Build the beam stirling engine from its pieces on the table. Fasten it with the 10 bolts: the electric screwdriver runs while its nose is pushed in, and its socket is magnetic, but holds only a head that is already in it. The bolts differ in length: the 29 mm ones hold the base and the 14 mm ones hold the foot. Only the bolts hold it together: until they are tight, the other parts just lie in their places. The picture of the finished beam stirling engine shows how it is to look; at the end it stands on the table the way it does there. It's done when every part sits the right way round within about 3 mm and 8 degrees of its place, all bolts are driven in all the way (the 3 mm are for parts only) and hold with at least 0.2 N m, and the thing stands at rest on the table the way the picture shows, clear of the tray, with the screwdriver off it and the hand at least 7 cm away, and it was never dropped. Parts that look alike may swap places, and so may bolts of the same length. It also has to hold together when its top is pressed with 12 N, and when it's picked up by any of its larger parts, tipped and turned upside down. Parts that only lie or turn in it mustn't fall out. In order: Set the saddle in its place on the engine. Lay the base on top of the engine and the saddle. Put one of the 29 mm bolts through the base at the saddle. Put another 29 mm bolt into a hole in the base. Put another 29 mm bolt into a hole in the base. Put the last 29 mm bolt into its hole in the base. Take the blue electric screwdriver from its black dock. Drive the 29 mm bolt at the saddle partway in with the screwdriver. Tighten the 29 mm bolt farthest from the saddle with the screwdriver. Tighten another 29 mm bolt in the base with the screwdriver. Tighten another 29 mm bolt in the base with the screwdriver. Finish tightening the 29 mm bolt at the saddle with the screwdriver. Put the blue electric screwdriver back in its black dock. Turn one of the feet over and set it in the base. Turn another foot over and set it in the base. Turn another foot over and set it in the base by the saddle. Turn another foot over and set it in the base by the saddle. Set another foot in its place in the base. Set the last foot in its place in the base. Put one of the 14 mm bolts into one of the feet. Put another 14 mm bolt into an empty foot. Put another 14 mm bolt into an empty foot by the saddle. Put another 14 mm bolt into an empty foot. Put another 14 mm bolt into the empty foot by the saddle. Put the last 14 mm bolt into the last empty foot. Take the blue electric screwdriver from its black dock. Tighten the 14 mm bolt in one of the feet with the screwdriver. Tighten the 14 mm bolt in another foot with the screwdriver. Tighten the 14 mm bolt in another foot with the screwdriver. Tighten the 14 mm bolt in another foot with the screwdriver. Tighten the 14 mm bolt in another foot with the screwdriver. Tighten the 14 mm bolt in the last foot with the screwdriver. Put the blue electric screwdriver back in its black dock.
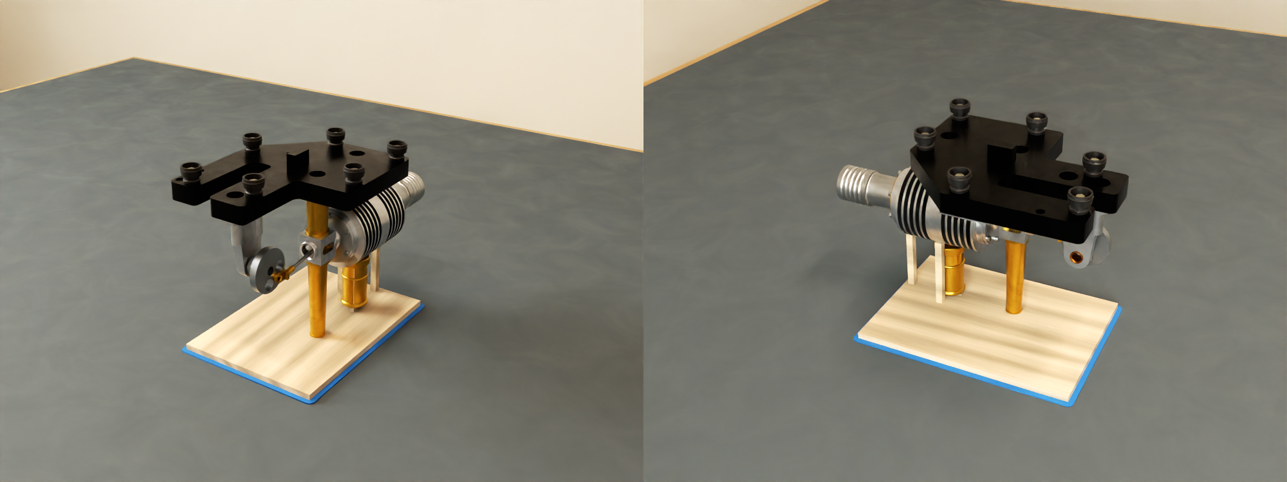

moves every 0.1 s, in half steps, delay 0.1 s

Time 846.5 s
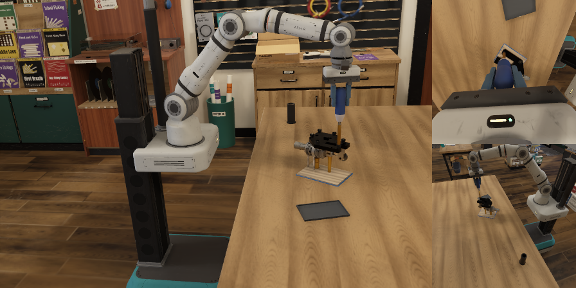C522 R596618597500600499400500506034e513549639

hold
hold
hold
hold
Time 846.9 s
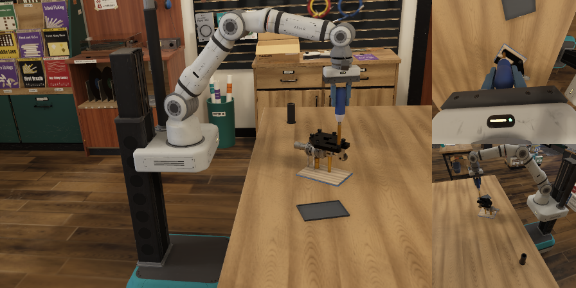C522 R596618597500600499400500506034e513549639

hold
hold
hold
hold
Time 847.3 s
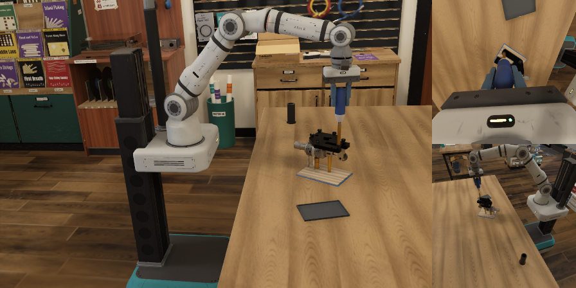C522 R596618597500600499400500506034e513549639

hold
hold
hold
R500502500
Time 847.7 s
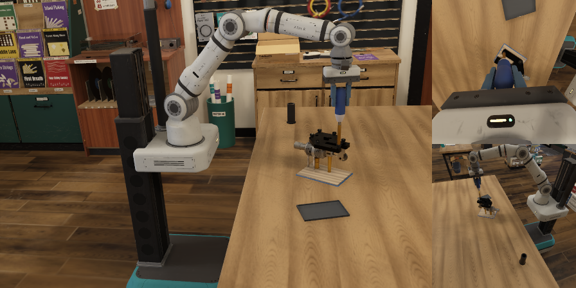C522 R596618597500600499400500506034e513549639

R500506500
R500510500
R500512500
hold
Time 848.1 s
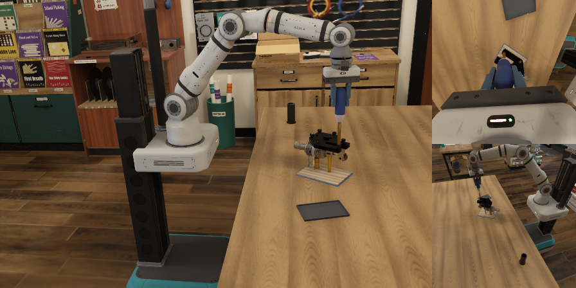C522 R596618598500600499400500506034e513549639

hold
hold
hold
hold
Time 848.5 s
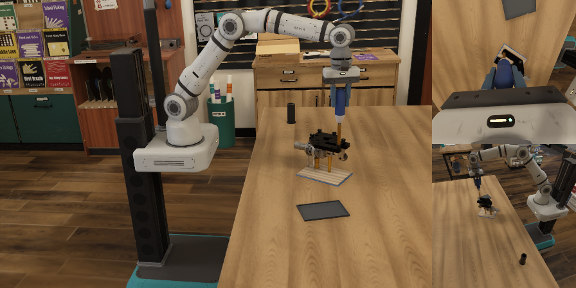C522 R596619598500600499400500506034e513549639

R499508498
hold
hold
R502508499
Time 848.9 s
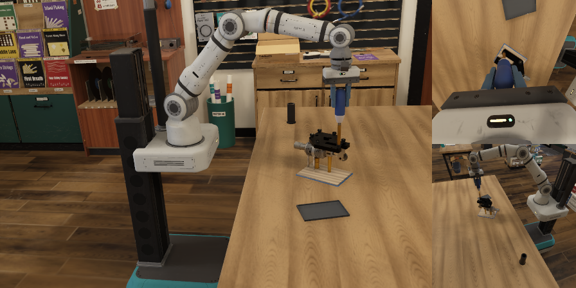C522 R596619598501600499400501506034e513549639

hold
hold
R499510498
hold
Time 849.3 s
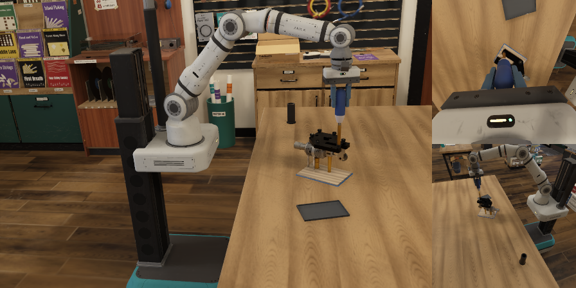C522 R597619598500600499400500506034e514550639

hold
hold
hold
hold
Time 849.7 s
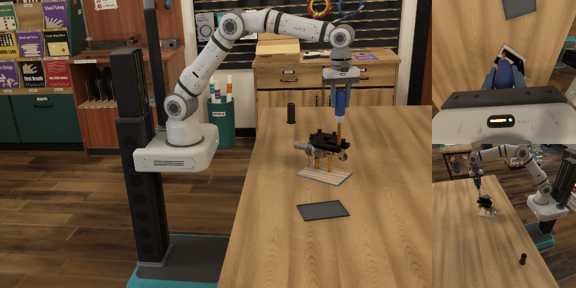C522 R596619598501600499400501506034e513549639

hold
hold
hold
hold
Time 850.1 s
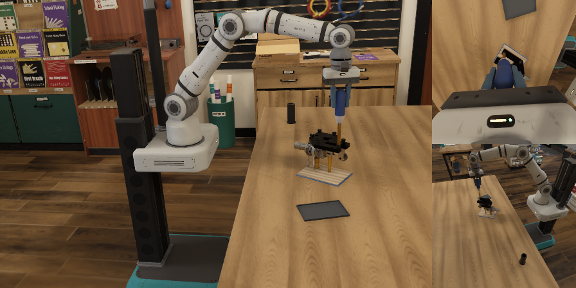C522 R596619598501600499400501506034e513549639

R500510500
hold
hold
hold
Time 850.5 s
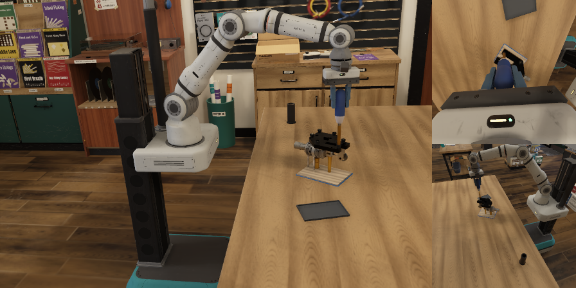C522 R596619598501600499400501506034e513549639

hold
hold
hold
hold
